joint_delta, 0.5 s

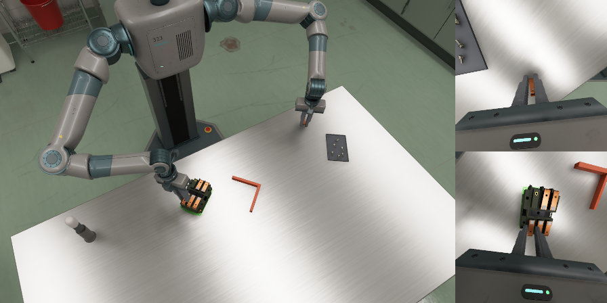R joints 58 48 -78 118 -123 76 -59, 550 -196 78, 21 15 -97, 76 60 25, 19. L joints 34 74 -61 108 -112 71 -2, 446 493 12, 0 0 -100, -59 -80 0, 14. Torso joints 753. Base. Camera 1089 -296 1293, -46 25 -85, 48 88 0

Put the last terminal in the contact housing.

R509505508513513510509504 L492507525514506517501495 B500500500
